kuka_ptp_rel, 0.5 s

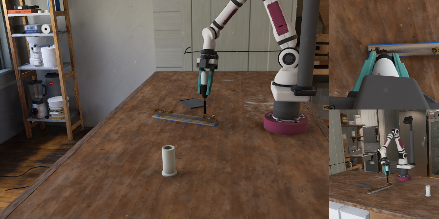R joints 13 16 123 10 47 -109, 332 -15 144, 10 24 -97, 91 -41 -1, 30. Camera 206 1356 516, 20 -93 -31, -98 -20 -4

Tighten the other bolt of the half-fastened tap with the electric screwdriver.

PTP_REL {A1 0.10, A2 1.21, A3 -0.98, A4 0.16, A5 -0.22, A6 -0.17}
GRIP(0.0)
